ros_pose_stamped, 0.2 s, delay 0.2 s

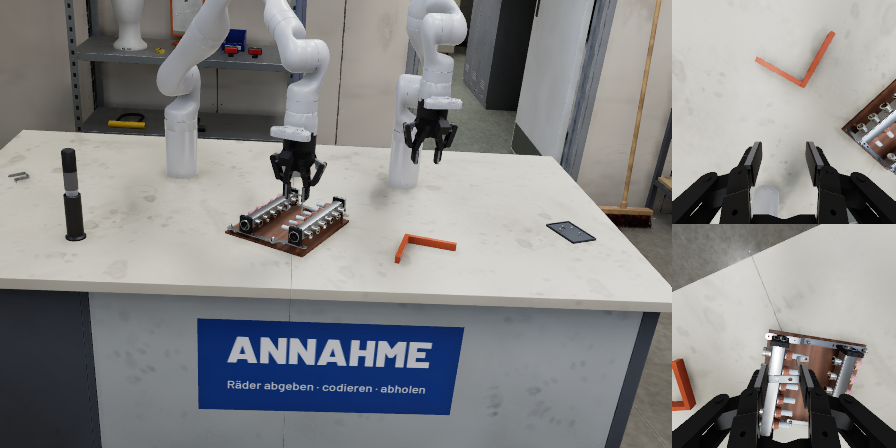R 528 4 918, 4 -2 -100, -36 -93 0, 35. L 390 325 972, -1 -1 -100, 18 -98 0, 49. Camera 2093 -18 1566, -90 7 -42, 4 100 7
right_pose: {position: {x: 0.5283, y: 0.0036, z: 0.9179}, orientation: {x: 0.983, y: -0.184, z: 0.023, w: 0.005}}
right_gripper: {position: 0.0346}
left_pose: {position: {x: 0.3903, y: 0.3253, z: 0.9718}, orientation: {x: 0.996, y: 0.088, z: -0.004, w: 0.002}}
left_gripper: {position: 0.0488}

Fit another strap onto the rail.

right_pose: {position: {x: 0.5418, y: 0.0060, z: 0.8960}, orientation: {x: 0.966, y: -0.260, z: 0.001, w: 0.002}}
right_gripper: {position: 0.0249}
left_pose: {position: {x: 0.3903, y: 0.3270, z: 0.9727}, orientation: {x: 0.996, y: 0.090, z: 0.002, w: 0.000}}
